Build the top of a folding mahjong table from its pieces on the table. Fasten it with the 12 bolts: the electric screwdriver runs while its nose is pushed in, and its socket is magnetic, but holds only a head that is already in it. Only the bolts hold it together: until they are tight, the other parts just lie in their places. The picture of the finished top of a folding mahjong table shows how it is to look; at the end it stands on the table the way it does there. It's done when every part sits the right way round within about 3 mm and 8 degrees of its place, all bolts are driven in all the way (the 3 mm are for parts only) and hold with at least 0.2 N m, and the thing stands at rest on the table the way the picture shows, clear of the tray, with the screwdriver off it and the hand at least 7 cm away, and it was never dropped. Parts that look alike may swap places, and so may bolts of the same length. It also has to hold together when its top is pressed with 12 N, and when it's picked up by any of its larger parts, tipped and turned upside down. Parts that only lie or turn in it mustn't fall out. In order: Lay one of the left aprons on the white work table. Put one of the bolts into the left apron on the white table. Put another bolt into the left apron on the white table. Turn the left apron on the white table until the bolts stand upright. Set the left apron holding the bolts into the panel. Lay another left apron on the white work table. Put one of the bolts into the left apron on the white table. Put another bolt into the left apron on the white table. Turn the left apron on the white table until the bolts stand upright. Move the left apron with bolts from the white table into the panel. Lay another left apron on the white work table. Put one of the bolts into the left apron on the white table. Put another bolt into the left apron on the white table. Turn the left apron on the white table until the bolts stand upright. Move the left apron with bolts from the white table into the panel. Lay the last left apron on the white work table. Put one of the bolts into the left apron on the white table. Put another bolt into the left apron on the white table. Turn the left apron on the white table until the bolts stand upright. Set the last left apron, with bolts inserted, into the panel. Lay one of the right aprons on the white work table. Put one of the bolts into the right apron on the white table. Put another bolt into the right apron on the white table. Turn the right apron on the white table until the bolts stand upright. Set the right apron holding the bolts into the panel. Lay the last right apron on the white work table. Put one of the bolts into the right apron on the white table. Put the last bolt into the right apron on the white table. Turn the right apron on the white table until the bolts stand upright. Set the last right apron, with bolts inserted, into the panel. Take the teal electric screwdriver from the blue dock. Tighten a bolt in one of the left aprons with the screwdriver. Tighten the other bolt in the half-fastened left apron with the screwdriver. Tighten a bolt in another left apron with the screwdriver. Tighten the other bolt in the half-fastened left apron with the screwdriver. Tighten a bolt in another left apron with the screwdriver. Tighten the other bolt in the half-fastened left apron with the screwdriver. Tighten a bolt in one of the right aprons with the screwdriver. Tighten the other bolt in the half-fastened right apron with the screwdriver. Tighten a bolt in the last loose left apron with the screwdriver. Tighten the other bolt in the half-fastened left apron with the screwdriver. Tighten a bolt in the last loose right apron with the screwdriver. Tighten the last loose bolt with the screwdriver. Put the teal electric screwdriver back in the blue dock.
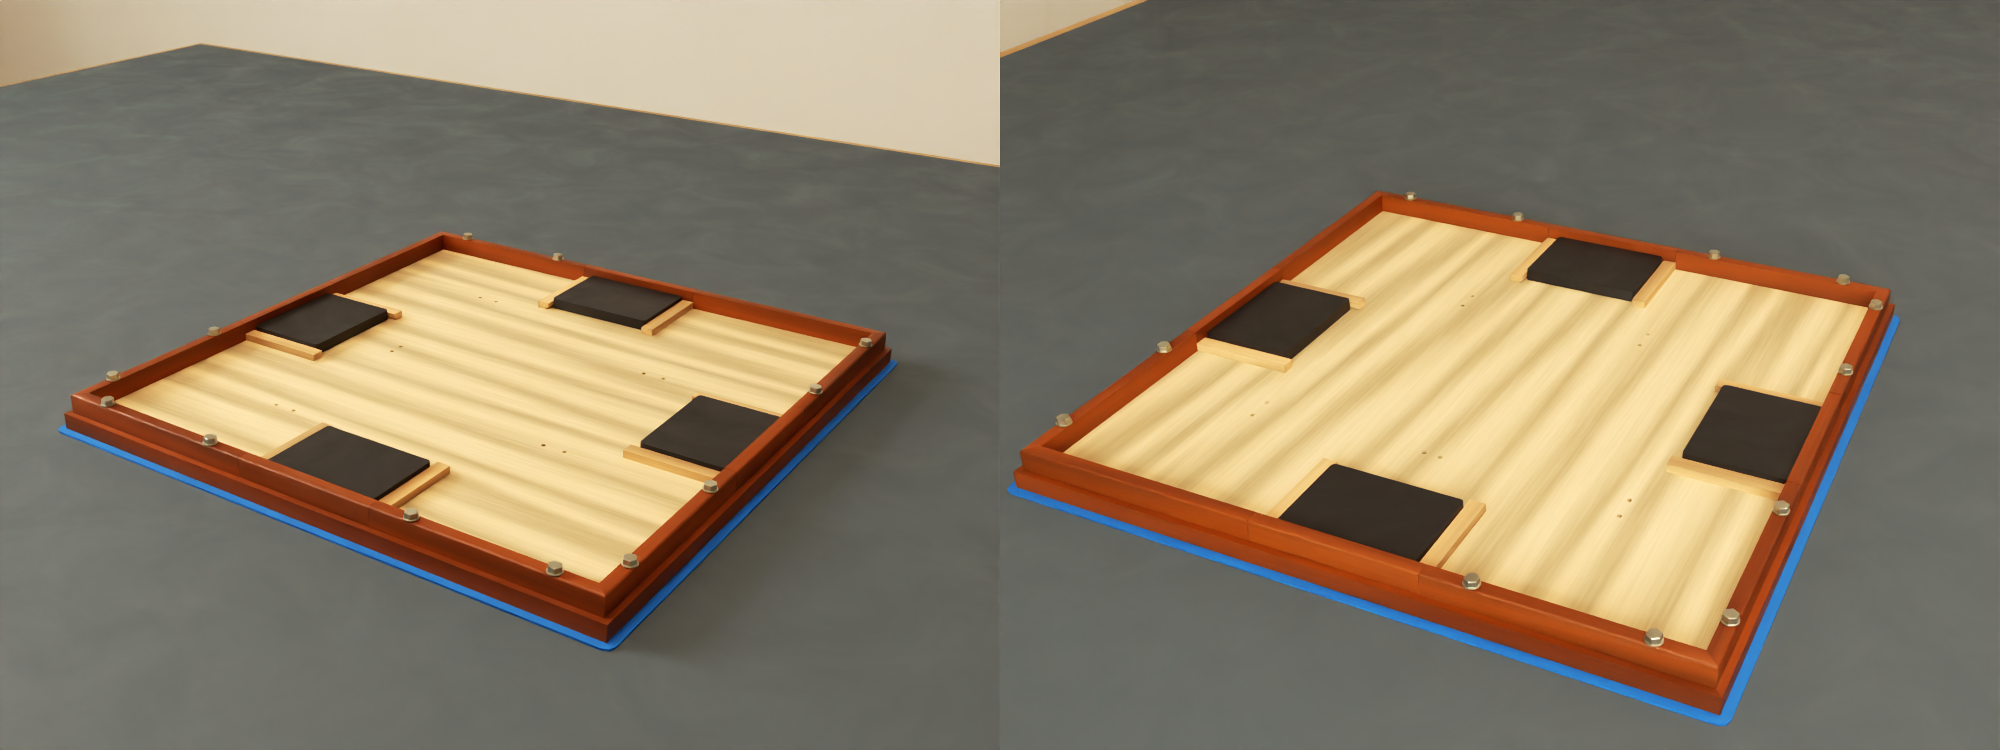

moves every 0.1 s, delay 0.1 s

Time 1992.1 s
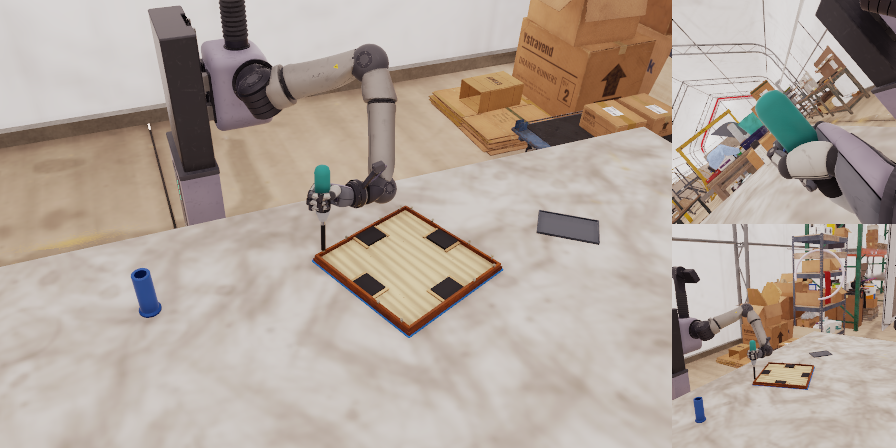C537 R490676505463489408408491538000t530549589i516528565m505526564r493523560e520629582

hold
Rm500513482
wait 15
R501498503
R505498506
R512496511501498500500
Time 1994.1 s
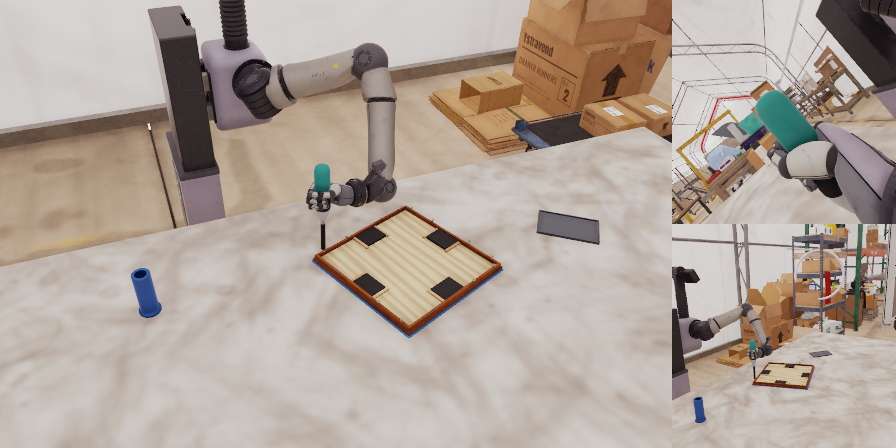C537 R491676505463489408408491538000t530549589i516528565m505526564r493523560e520629583

R521494518501496500500
R527493523501495500500
R528493524501495499500
R524494521501496499500
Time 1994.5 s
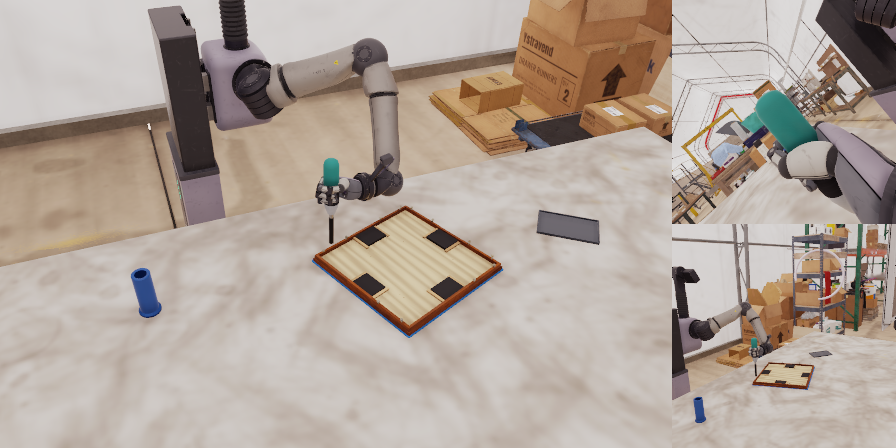C537 R498674511467490406406490534000t530549589i516528565m505526564r493523560e520626589

R517496515500497500500
R510497509500498500500
R504498505
hold
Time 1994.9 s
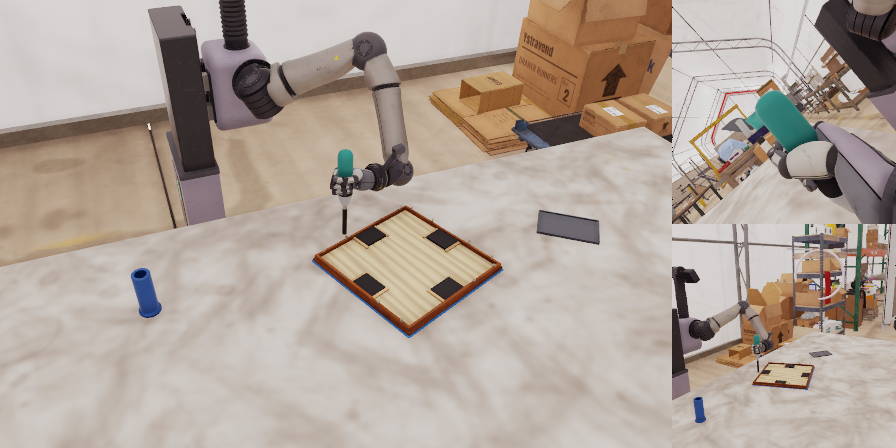C537 R504673516470490405405490531000t530549589i516528565m505526563r493523560e519626592

Rm500512482
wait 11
Rt499511493
hold
hold
hold
hold
Rm501512482
hold
hold
R500499500
R500501499
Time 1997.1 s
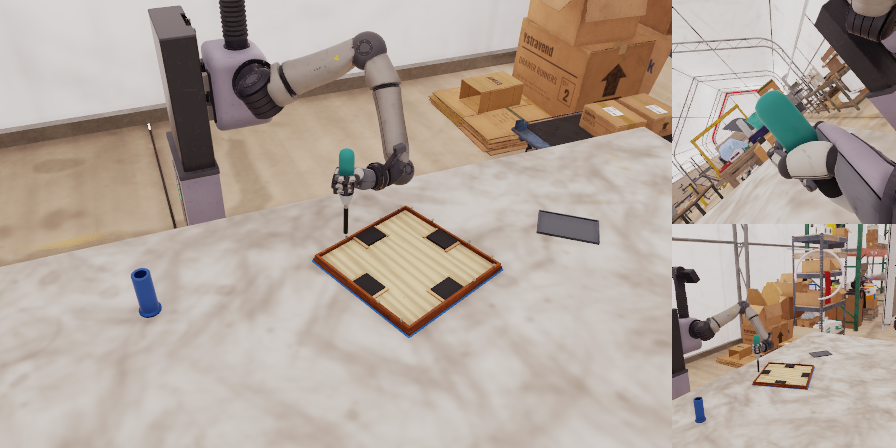C537 R504673516471490405405491530000t530550588i516528565m505526563r493523560e519626592

R500503498
R499504498
R499503499
R499502501t498511494
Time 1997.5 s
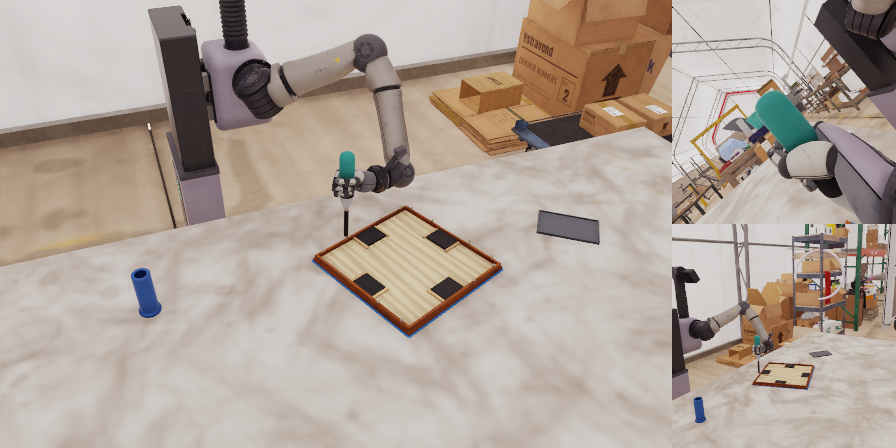C537 R505675515470489405405490531000t530550588i516528565m505526563r493523560e520627591

R499501501
hold
hold
R499499501r499512481
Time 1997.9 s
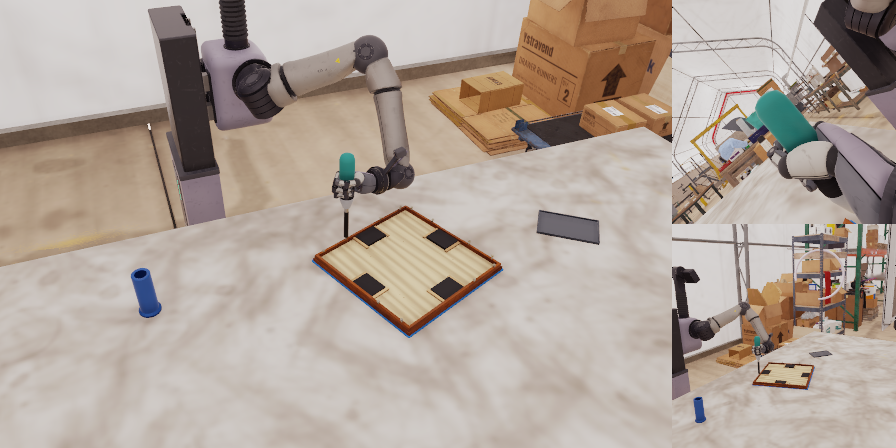C537 R505676515471490405405491530000t530549588i516528565m505526563r493523560e520627591

hold
hold
hold
Rm500512482
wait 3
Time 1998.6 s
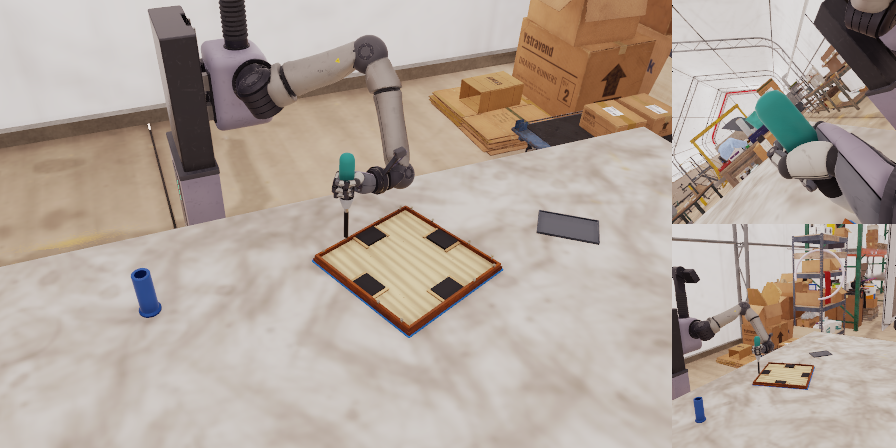C537 R505676515470490405405491530000t530549588i516528565m505526563r493523560e520627591

hold
R500499502
R500499503
R500499504
hold
R500499503
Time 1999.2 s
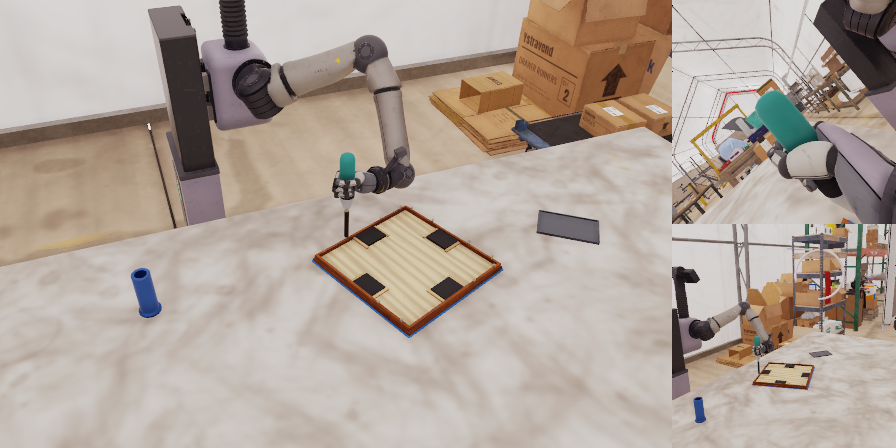C537 R505676516470490405405491530000t530549588i516528565m505526563r493523560e520627591

hold
R501499502
R501499502
hold
hold
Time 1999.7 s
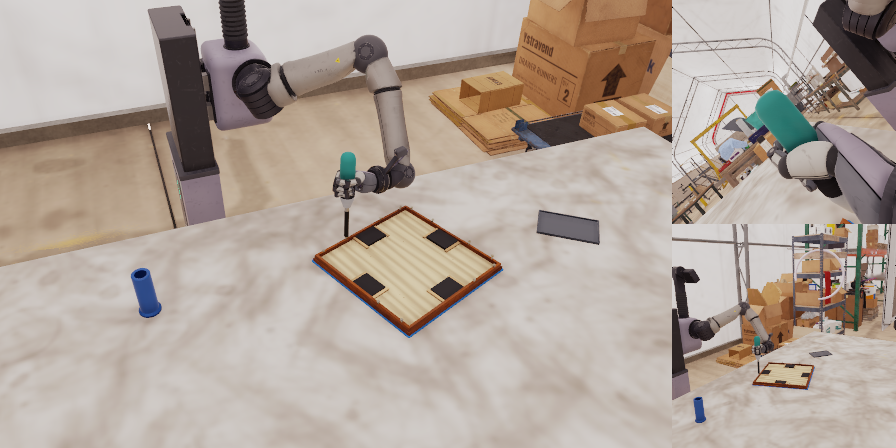C537 R505676516470489405405490531000t530549588i516528565m505526563r493523560e520627591

R499500501
R499501500
R498503500
hold
R499503500
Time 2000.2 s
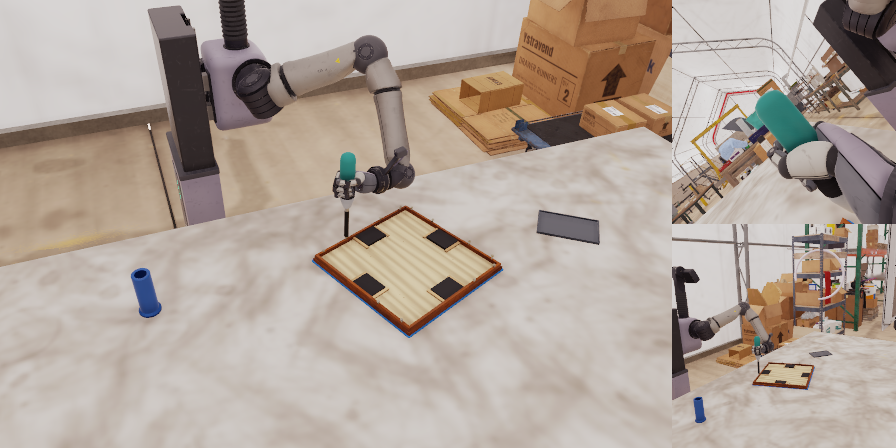C537 R505676516471490405405490530000t530549588i516528565m505526563r493523560e520628591

R499502500
hold
R499500501
R499499501
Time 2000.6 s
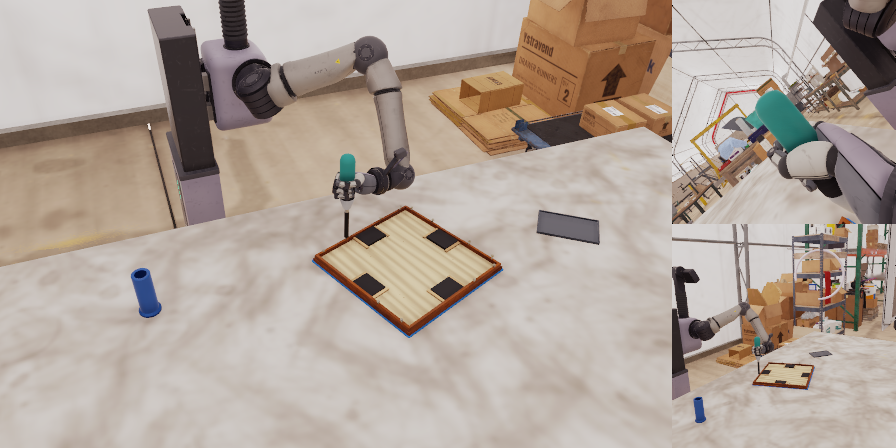C537 R505677516471490405405491530000t530549588i516528565m505526563r493523560e520628591

R498497501
hold
hold
R499498501
hold
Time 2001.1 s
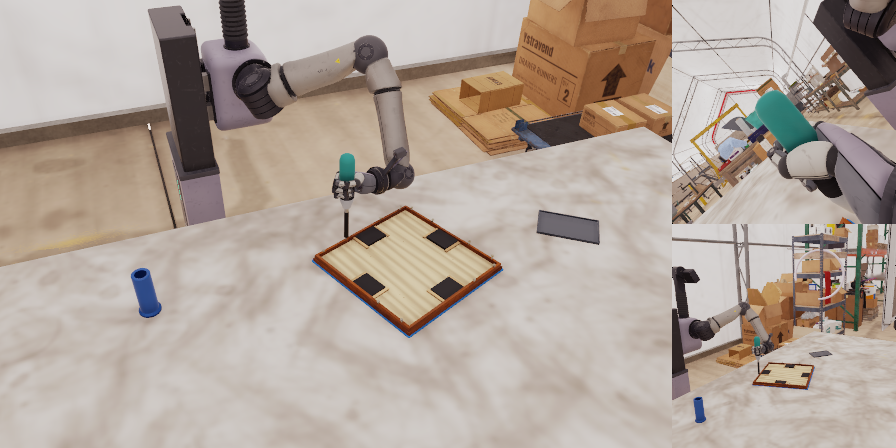C537 R505676516470490405405491530000t530549588i516528565m505526563r493523560e520628591

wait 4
Rr500512480
hold
hold
hold
R498500501
R498502501
R498504501
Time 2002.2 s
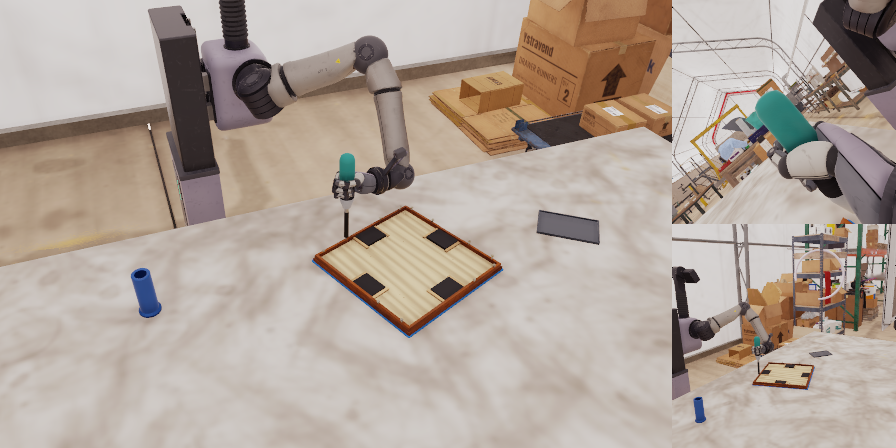C537 R505676516470489405405491531000t530549588i516528565m505526563r493523560e520628591

R498505500
R499504500
hold
Rt499511493r499512481
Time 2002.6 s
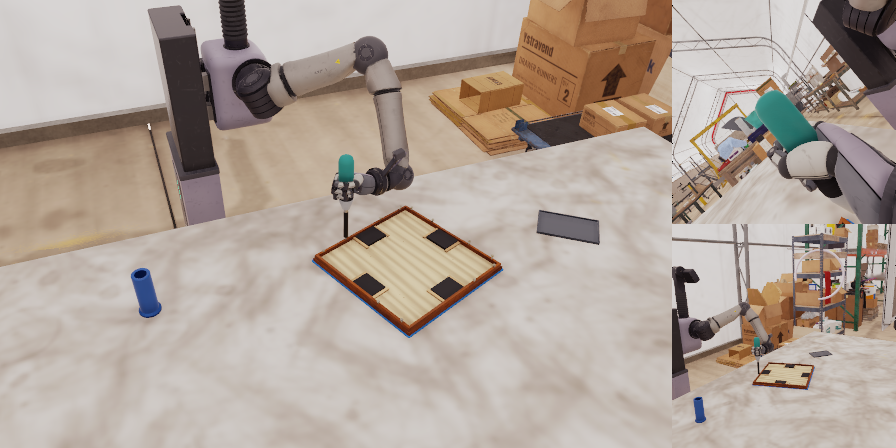C537 R504677516470490405405491530000t530549588i516528565m505526563r493523560e521628591

R499502500
R499503501
hold
Rm500513482
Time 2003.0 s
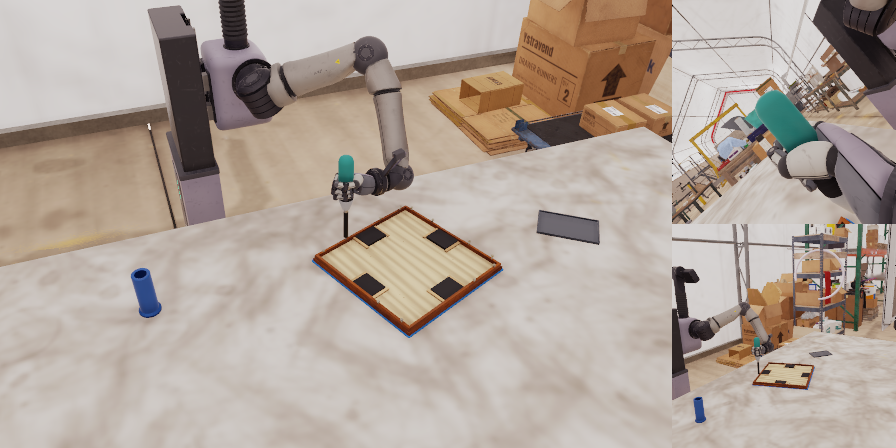C537 R504677516470491405405491530000t530550588i516528565m505526563r493523560e521628590

hold
R500503501
hold
hold
